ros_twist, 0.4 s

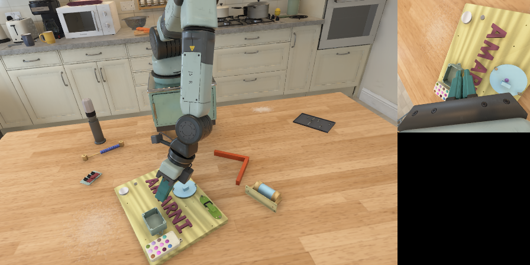R 457 -101 71, 7 -48 -88, -83 47 -32, 6. Camera 945 -31 575, -84 8 -54, 13 99 -7

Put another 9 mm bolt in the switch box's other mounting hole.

twist: {linear: {x: -0.001, y: -0.073, z: 0.014}, angular: {x: 0.81, y: -0.31, z: -0.78}}
gripper: {position: 0.000}
